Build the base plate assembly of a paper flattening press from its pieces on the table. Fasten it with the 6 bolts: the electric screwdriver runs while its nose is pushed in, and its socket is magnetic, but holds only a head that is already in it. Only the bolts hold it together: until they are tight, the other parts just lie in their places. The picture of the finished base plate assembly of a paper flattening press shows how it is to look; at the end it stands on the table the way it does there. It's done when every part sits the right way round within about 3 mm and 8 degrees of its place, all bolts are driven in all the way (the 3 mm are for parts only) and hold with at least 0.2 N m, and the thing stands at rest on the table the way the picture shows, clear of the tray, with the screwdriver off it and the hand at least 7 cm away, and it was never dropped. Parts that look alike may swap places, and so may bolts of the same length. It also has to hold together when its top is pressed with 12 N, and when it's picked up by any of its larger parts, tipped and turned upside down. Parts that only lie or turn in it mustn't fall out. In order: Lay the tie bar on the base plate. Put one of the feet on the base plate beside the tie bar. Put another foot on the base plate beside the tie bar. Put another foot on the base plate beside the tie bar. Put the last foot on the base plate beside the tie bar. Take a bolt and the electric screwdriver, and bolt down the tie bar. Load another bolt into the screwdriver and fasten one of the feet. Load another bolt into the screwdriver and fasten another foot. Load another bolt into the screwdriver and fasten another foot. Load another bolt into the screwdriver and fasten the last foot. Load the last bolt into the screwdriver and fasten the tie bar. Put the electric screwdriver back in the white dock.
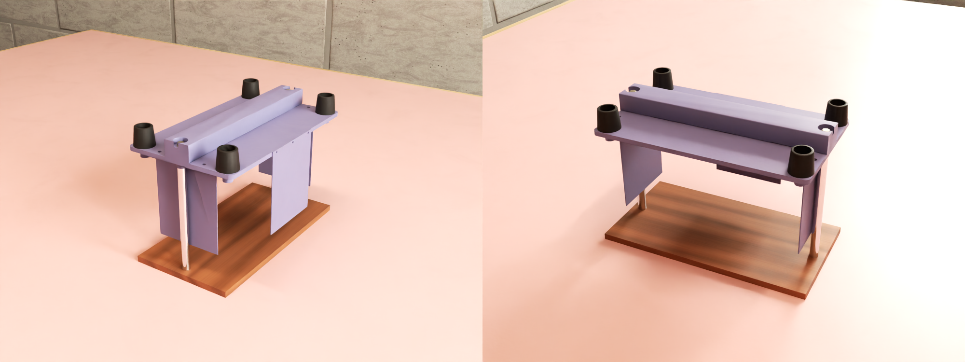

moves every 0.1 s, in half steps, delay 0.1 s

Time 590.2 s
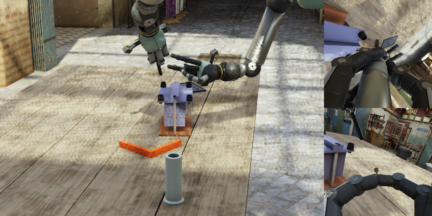C517 R515615722417490445451465580000t500492628i523593637m500505630r477589639e611555773 L494587676515563576455436562024t500518644i523500645m500476647r477503643e515512559

L552496570517512494500
L542494552514510494500
L527494533510506495500
L513494515506502497500
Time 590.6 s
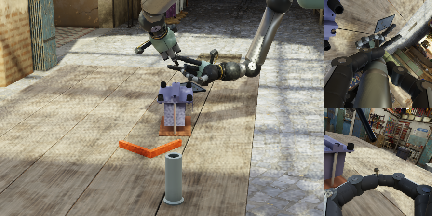C517 R515615722417490445451465580000t500492628i523593637m500505630r477589639e611555773 L503587690524553581457431558024t500518644i523500645m500476647r477503643e514518566

L506498503
L503498497m500524491
hold
Lr500500499
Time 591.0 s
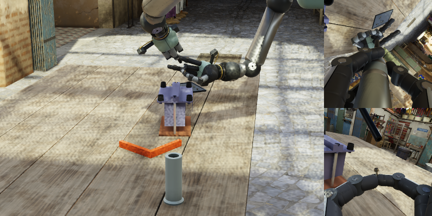C517 R515615722417490445451465580000t500492628i523593637m500505630r477589639e611556773 L504587691525552582456431557024t500518644i523500645m500476647r477502643e514518566

Lr500499500
hold
Lr500500501
Lr500501500
hold
hold
hold
hold
hold
hold
hold
hold
hold
hold
hold
hold
hold
hold
hold
hold
Lm500524490
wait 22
Lm500525490
hold
hold
hold
hold
hold
hold
hold
Lt500483493
hold
hold
hold
Lt500482492
Lm500526490
hold
hold
hold
Li500501500
hold
hold
hold
hold
hold
hold
hold
hold
hold
hold
hold
hold
hold
hold
Li500502499
hold
hold
hold
Lt500482493i500501500
hold
hold
hold
hold
hold
Li500502499
hold
hold
Li500501499
hold
Lm500526489
hold
hold
hold
hold
hold
hold
L503496500499500501500
R501498499503502497500 L507494501496502504500
R501498499504504493500 L512490505492504512500
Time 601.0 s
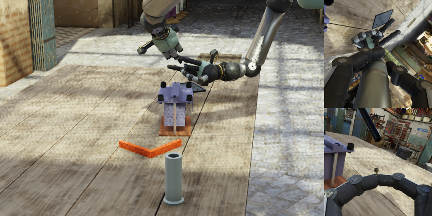C517 R515615722417490445451465580000t500492628i523593637m500505630r477589639e611555774 L504587692525553581457431558024t500518644i523501644m500476646r477503643e514518566

R501496499509508484500 L519482515484504520500
R503494497516512477500 L526474527474506528500e478436550
R504494498519512474500 L535468535465510535500
R506496500517512472500 L541468538460514540500
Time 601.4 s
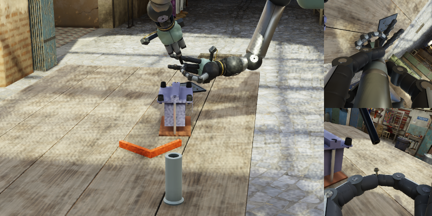C517 R515615722413506451452464580000t500492628i523593637m500505630r477589639e613545781 L508584696518567572471434569024t500518644i523501644m500476646r477503643e510505576

R504496498513508477500 L540468540459516538500
R503496497509504487500 L537472537460514537500
R503496497 L528478532467512530500
L522488523477510519500
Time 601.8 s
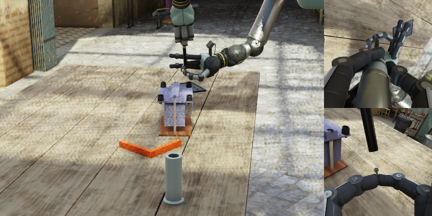C517 R515615722413522457451464580000t500492628i523593637m500505630r477589639e614540784 L516578704503588547496453588024t500518644i523501644m500476646r477503643e510488601

L513496512486504509500
L507502504494502503500r500500501
hold
hold
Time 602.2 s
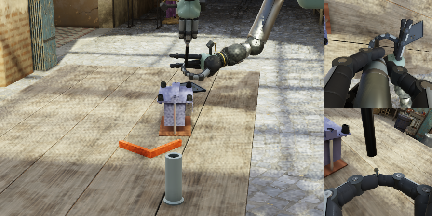C517 R516615722413522456451464579000t500492628i523593637m500505630r477589639e614540784 L518579707499592539502461592024t500518644i523501644m500476646r477502644e512485608

Lr500501499
hold
Li500500501
hold
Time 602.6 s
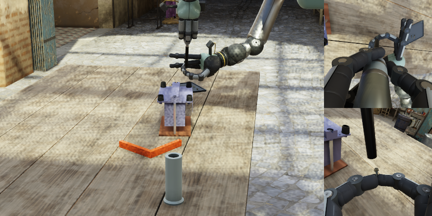C517 R515615722413522456451464579000t500492628i523593637m500505630r477589639e614540784 L518579707499592540502461592024t500518644i523501644m500476646r477503643e511485608

hold
Li500501499
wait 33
Li500500501
hold
hold
Li500501499
hold
hold
hold
hold
hold
hold
hold
hold
hold
hold
hold
hold
hold
hold
hold
hold
hold
hold
hold
hold
hold
Lr500500501
hold
hold
Lr500501499
hold
hold
hold
hold
hold
hold
hold
hold
hold
hold
hold
R501496496
R503494494
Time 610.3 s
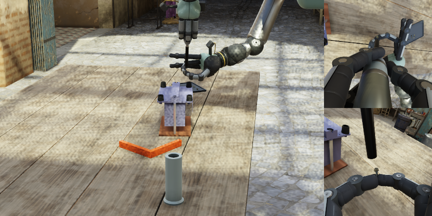C517 R515615722413522456451464579000t500492628i523593637m500505630r477589639e614540784 L518579707499592540502460592024t500518644i523500645m500476646r477503643e511485608

R505490494
R507486493
R507486493
R507486493
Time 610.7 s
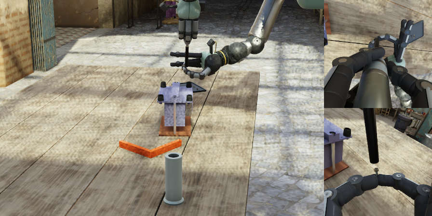C517 R516613721413522456451464579000t500492628i523593637m500505630r477589639e615538785 L518579707499592540502460592024t500518644i523500645m500476646r477503643e511485608

R505486494
R503490494
R500494494
R500496497
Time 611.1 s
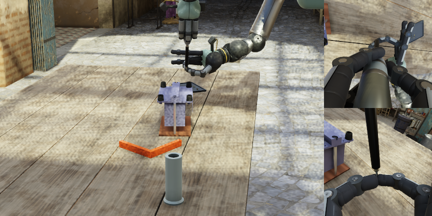C517 R517611720413522456451464579000t500492628i523593637m500505630r477589639e616537785 L518579707499592540502460592024t500518644i523500645m500476646r477503643e511485608

hold
hold
hold
hold
hold
hold
hold
hold
hold
Li500499500
hold
hold
Li500501500
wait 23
R503498497
R504496496
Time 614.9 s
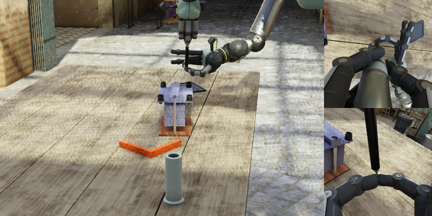C517 R517611720413522456451464579000t500492628i523593637m500505630r477589639e616537785 L518579707499592540502460592024t500518644i523500645m500476646r477503643e511485608

R504496496
R504496496
R503496497
R501496499
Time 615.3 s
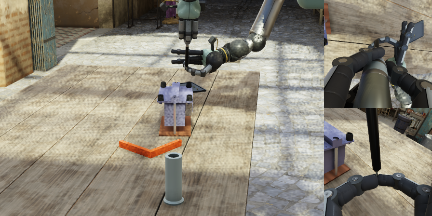C517 R517611720413522456451464579000t500492628i523593637m500505630r477589639e616537785 L518579707499592540502460592024t500518644i523500645m500476646r477503643e511485608

R500496500499498499500
R499496499
R498498496
R500500494501498499500
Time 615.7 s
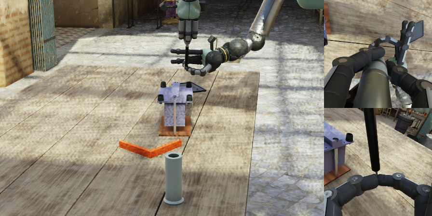C517 R517611720413522456450465579000t500492628i523593637m500505630r477589639e616537785 L518579707499592540502460592024t500518644i523500645m500476646r477503643e511485608

hold
R504498496
R506496497
hold
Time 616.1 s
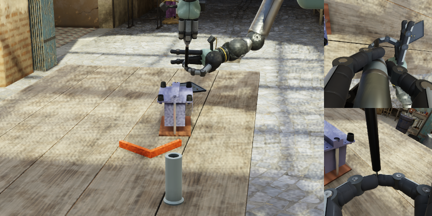C517 R517611720414523455449465579000t500492628i523593637m500505630r477589639e616536786 L518579707499592539502461592024t500518644i523500645m500476646r477503643e512485608

R503498500 L501496499
R503498500
R501498501500498500500
hold
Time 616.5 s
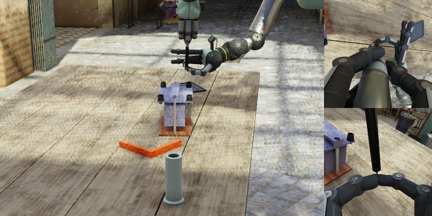C517 R517610720414523454449465578000t500492628i523593637m500505631r477589639e616536786 L518579707499592539502461592024t500518644i523500645m500476646r477503643e512485608

R500498497501498499500
hold
R501496496500498500500
R501494496 Lt500483493
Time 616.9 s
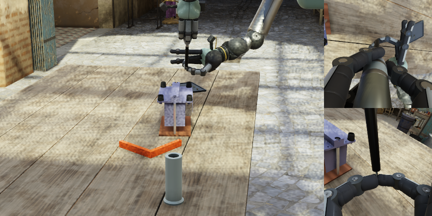C517 R517610720415524453448465578000t500492628i523593637m500505631r477589639e616535786 L518579707499592539502461592024t500518644i523500645m500476646r477503643e511485608

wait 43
Li500501499
hold
hold
hold
hold
hold
hold
hold
hold
hold
hold
hold
hold
hold
hold
hold
hold
hold
Rt500503498 Li500500501
hold
hold
Li500501500
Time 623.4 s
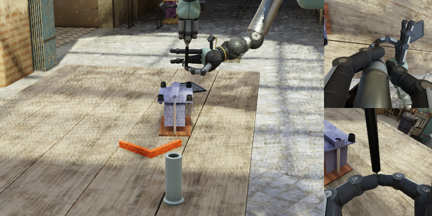C517 R517610720415523453448465578000t500492628i523593637m500505631r477589639e616535786 L518578707499592539502461592024t500518644i523500645m500476646r477503643e512485608

Li500501499
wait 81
R500498497t500501499i500501499m500499500
Rt500499500i500501500m500499500
Rm500501500 Lr500501499
Rt500499500i500501499
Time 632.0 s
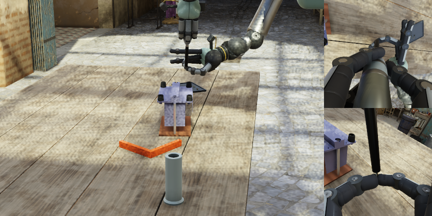C517 R517610720415523453448465578000t500491628i523592638m500505631r477589639e616535786 L518579707499592539502461592024t500518644i523500645m500476646r477503643e512485608

R503498497t500499500m500502500
Rt500498500i500498501m500503500 Lr500501500
Rt500494500i500500501m500506500r500502499
Rt500494500i500506496m500507500r500507495
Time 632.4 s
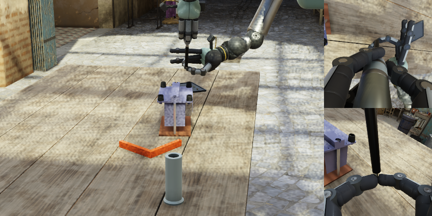C517 R517610720415523453448465578000t500490628i523592638m500508631r477589639e616535786 L518579707499592539502461592024t500518644i523501645m500476646r477503643e512485608

Ri500509494r500509494
Ri500508493r500509494
Ri500505496r500507495
Ri500504497r500504496
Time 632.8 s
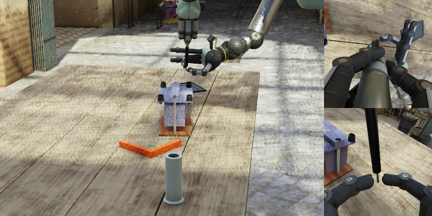C517 R517610720415523453448465578011t500485628i523599633m500514631r477599632e616535786 L518579707499592540502460592024t500518644i523501645m500476646r477503643e511485608

hold
Rr500502498
Rr500502498
hold
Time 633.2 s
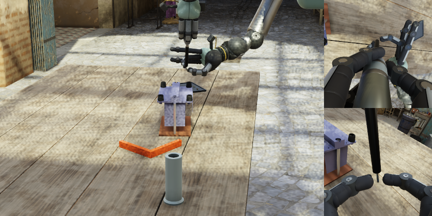C517 R517610720415523453448465578012t500485628i523602629m500514631r477599632e616535786 L518579707499592540502460592024t500518644i523501645m500476646r477503643e511485608

R506498500 L503494494
R510498504 L504488493499500501500
R519500509503500500500r500503498 L505482480492502503500i500499500
R526502516506498500500 L507480466482506502500
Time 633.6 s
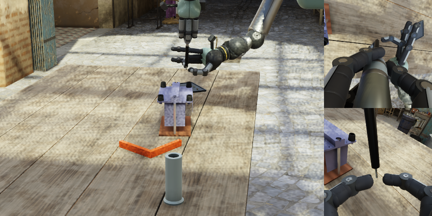C517 R519610721415524453448465577012t500485628i523603629m500514631r477598633e617534786 L518577705498593537503463593024t500518644i523500645m500476646r477503643e512483608

R525506529515496498500r500504496 L509480449470512503500
R517510540534490496500 L512484432456518503500i500501500
R508514551549484494500 L510490430455518505500
R499518557562478492500 L506498440462514503500e526466546
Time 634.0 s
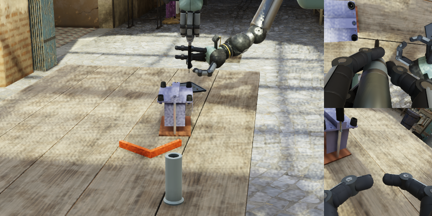C517 R522613730419537454441450564012t500485628i523603629m500514631r477602629e620527789 L520574692498599511514489598024t500518644i523500645m500476646r477503643e516474615

R494522562569470490500 L504504457475510501500
R493522567572464487500 L501508476489506500500
R494524571572458485500e482466508 L500506489494502500500
R497526571569454482500
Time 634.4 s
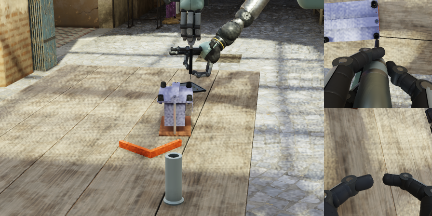C517 R521619745435565462426434514012t500484628i523603629m500514631r477602629e619518792 L520576686498600499519501598024t500518644i523500645m500476646r477503643e518472619

R495524567562450481500
R497526562557448479500
R495526564553444478500
R494528565550440475500
